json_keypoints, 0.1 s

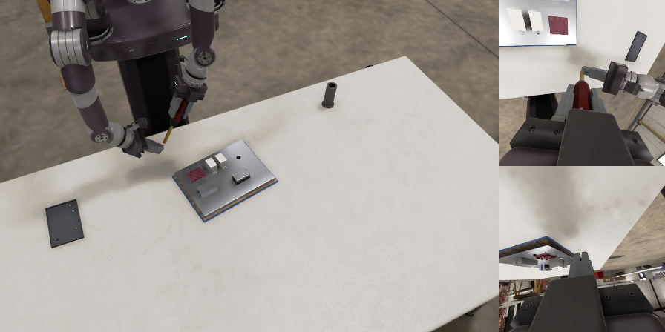R 338 -112 76, 0 69 -73, -100 0 1, 2. L 341 -26 212, 1 -47 -89, -1 -89 47, 30. Base. Camera 1300 -242 1193, -55 27 -79, 42 91 2
{"right": {"points": [338.7, -194.8, 162.7, 349.3, -112.3, 75.6, 327.4, -112.3, 75.7]}, "left": {"points": [339.9, 29.6, 317.8, 340.5, -48.5, 223.3, 341.0, -4.0, 199.9]}, "base": [0.0, 0.0, 0.000]}

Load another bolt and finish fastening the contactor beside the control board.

{"right": {"points": [339.8, -190.2, 171.8, 349.3, -107.4, 84.9, 329.3, -107.4, 85.1]}, "left": {"points": [339.5, 30.2, 318.6, 340.5, -34.8, 217.2, 340.7, -17.0, 207.8]}, "base": [-0.1, 0.0, 0.000]}
